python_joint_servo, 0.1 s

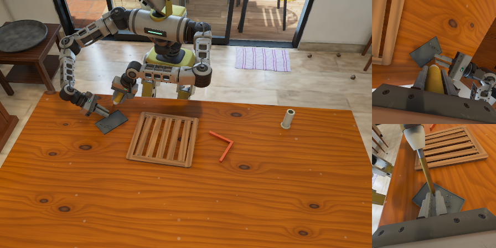R joints 65 47 -80 78 -54 71 -89, 458 -146 67, -20 74 -64, 97 26 0, 10. L joints 88 21 -87 100 -95 63 -80, 438 -72 175, 14 -48 -87, 31 -81 50, 31. Torso joints 359. Base. Camera 1267 555 1171, -61 -21 -77, -32 95 0
right.servo_j([1.135, 0.824, -1.392, 1.363, -0.934, 1.232, -1.554])
right.gripper.move(0.010)
left.servo_j([1.537, 0.359, -1.520, 1.746, -1.649, 1.099, -1.391])
left.gripper.move(0.031)
torso.move(0.359)
base.move(0.000, 0.000, 0.000)

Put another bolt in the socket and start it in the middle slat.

right.servo_j([1.146, 0.836, -1.391, 1.363, -0.936, 1.246, -1.541])
right.gripper.move(0.008)
left.servo_j([1.547, 0.377, -1.506, 1.757, -1.627, 1.110, -1.403])
left.gripper.move(0.021)
